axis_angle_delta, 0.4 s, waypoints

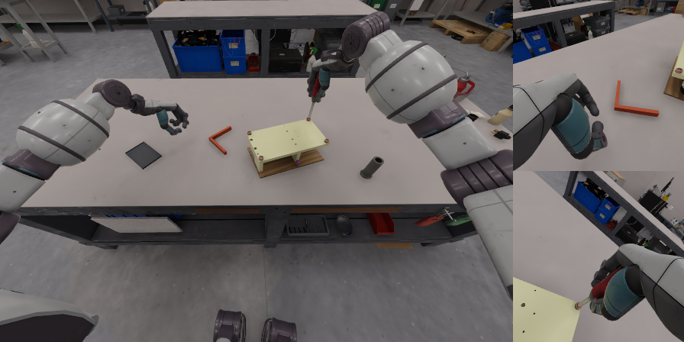R 901 -137 220, 0 -2 -100, 94 35 -1, 21, tips 20 35 153, 34 77 155, 9 77 154. L 747 409 99, -14 -41 -90, -98 19 7, 4, tips 25 -41 133, 26 -76 136, 9 -54 93. Base. Head 8 54. Camera 216 10 598, 58 8 -81, 14 -99 0

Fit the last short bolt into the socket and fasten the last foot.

right position: -0.1 -0.1 -0.4; gripper: 0.6; thumb: 0.4 2.6 -0.8; index: -0.3 -1.4 -0.4; middle: 0.0 -0.7 -0.3
left position: 0.0 0.0 0.0; thumb: 0.0 0.0 0.0; index: 0.0 -0.1 -0.1; middle: 0.0 0.0 -0.1
base: 0.0 0.0 0.0
head: -0.2 0.0
